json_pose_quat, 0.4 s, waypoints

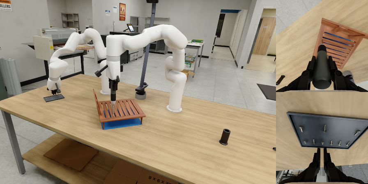R 380 -657 48, -14 -35 -93, 93 -36 0, 8. L 520 35 292, 1 0 -100, -50 -87 0, 32. Camera 1315 540 646, -85 -37 -38, -42 91 5
{"right": {"position": [0.380, -0.657, 0.048], "rotation": [0.106, 0.809, 0.556, -0.158], "gripper": 0.008}, "left": {"position": [0.520, 0.035, 0.292], "rotation": [0.001, -0.966, 0.259, -0.003], "gripper": 0.032}}

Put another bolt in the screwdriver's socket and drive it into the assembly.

{"right": {"position": [0.381, -0.657, 0.045], "rotation": [0.107, 0.809, 0.556, -0.158], "gripper": 0.009}, "left": {"position": [0.520, 0.035, 0.293], "rotation": [-0.001, -0.966, 0.260, -0.004], "gripper": 0.000}}
